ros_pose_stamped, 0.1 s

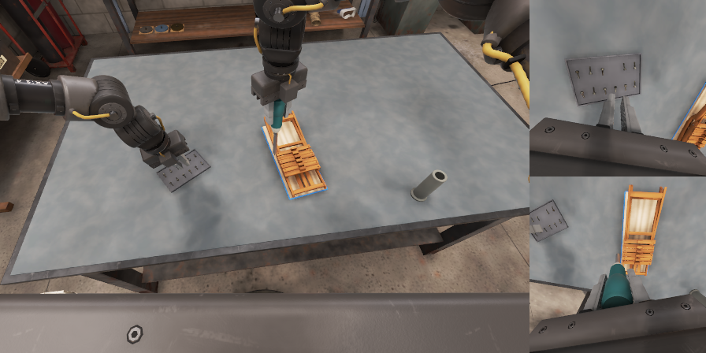R 560 -31 249, 1 0 -100, 53 -85 0, 35. L 547 247 65, 19 -19 -96, 38 -89 25, 12. Base. Head 0 58. Camera 119 0 677, 53 0 -85, 0 -100 0
right_pose: {position: {x: 0.5599, y: -0.0308, z: 0.2488}, orientation: {x: -0.961, y: -0.277, z: -0.003, w: 0.001}}
right_gripper: {position: 0.0346}
left_pose: {position: {x: 0.5472, y: 0.2469, z: 0.0649}, orientation: {x: 0.970, y: 0.205, z: 0.074, w: 0.111}}
left_gripper: {position: 0.0121}
base: {forward: 0.0000, left: 0.0000, turn_left: 0.000}
head: {pan: -0.002, tilt: 1.012}

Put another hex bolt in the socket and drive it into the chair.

right_pose: {position: {x: 0.5928, y: -0.0462, z: 0.2299}, orientation: {x: -0.964, y: -0.264, z: -0.008, w: -0.001}}
right_gripper: {position: 0.0000}
left_pose: {position: {x: 0.5611, y: 0.2727, z: 0.0485}, orientation: {x: 0.955, y: 0.294, z: 0.017, w: 0.025}}
